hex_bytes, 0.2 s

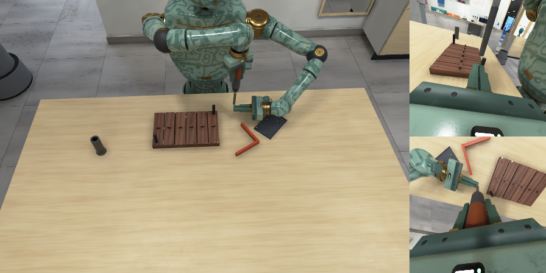R 120 893 926, 0 100 0, -85 0 -52, 34. L 131 1086 925, -99 8 6, 6 -1 100, 2. Base. Camera 1190, -1 82 58, 100 1 0

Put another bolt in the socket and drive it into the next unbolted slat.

800800800800800800FFF8398037FC800800800F3A800800800
